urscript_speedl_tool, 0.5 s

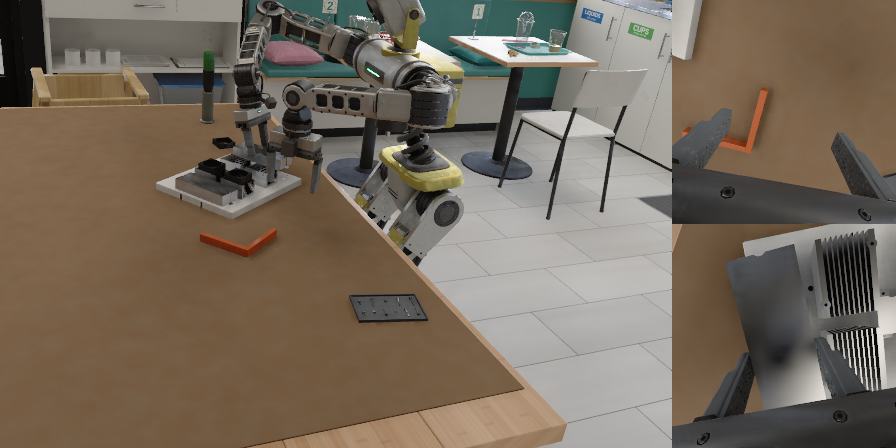R -143 739 1936, 24 96 -13, -48 0 -88, 59. L -32 666 1552, 0 100 0, 93 0 -38, 100. Base. Camera 818, 5 44 90, 99 -11 0

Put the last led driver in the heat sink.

speedl(in_tool([-0.005, 0.002, 0.013, 0.00, 0.00, 0.00]), a=5) # right
rq_move(141) # right
speedl(in_tool([0.000, 0.000, 0.000, 0.00, 0.00, 0.00]), a=5) # left
rq_move(22) # left
set_base([0.000, 0.000, 0.000])
